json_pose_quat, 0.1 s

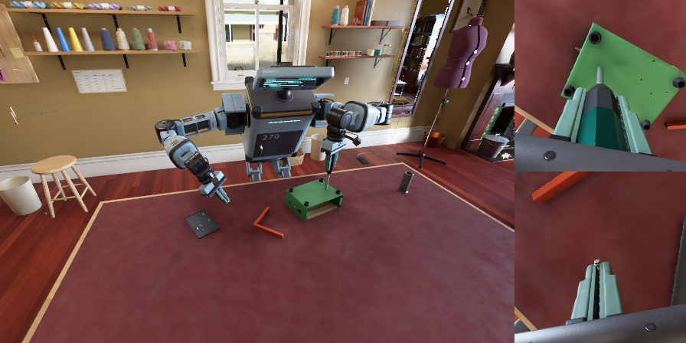R 451 -349 73, 9 49 -87, 64 -70 -33, 2. L 493 100 209, 0 0 -100, 48 -88 0, 31. Base. Camera 1260 -399 688, -84 20 -51, 23 97 0
{"right": {"position": [0.451, -0.349, 0.073], "rotation": [0.224, -0.912, -0.318, -0.130], "gripper": 0.002}, "left": {"position": [0.493, 0.100, 0.209], "rotation": [0.002, -0.969, -0.248, 0.002], "gripper": 0.031}, "base": [0.000, 0.000, 0.000]}

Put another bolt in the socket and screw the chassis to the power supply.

{"right": {"position": [0.443, -0.295, 0.086], "rotation": [0.306, -0.845, -0.381, -0.215], "gripper": 0.005}, "left": {"position": [0.494, 0.100, 0.205], "rotation": [0.003, -0.969, -0.247, 0.002], "gripper": 0.015}}
